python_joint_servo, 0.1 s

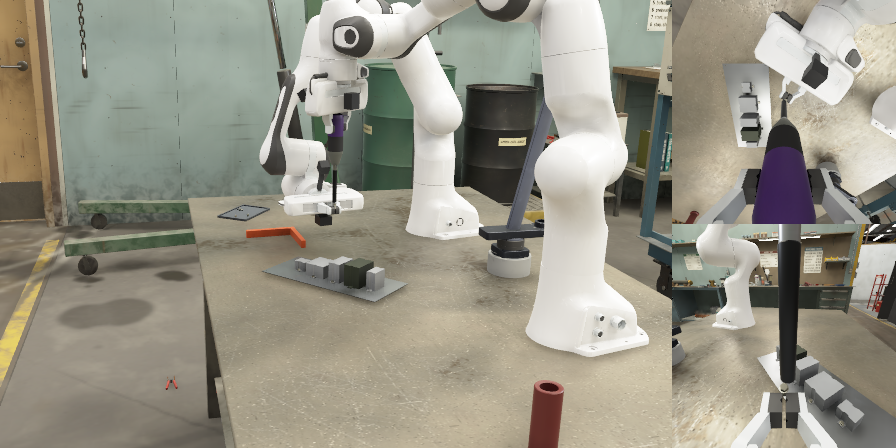R joints -11 27 8 146 76 88 9, 389 -168 885, -17 99 0, 99 17 0, 3. L joints 50 11 8 105 -1 64 10, 387 -154 1089, 0 0 -100, -75 -66 0, 37. Camera 793 1524 1346, -23 -93 -27, -97 23 1
right.servo_j([-0.196, 0.463, 0.147, 2.540, 1.329, 1.535, 0.156])
right.gripper.move(0.003)
left.servo_j([0.878, 0.190, 0.133, 1.833, -0.024, 1.121, 0.167])
left.gripper.move(0.037)

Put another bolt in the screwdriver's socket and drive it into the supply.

right.gripper.move(0.006)
left.servo_j([0.876, 0.195, 0.133, 1.839, -0.025, 1.107, 0.166])
left.gripper.move(0.000)
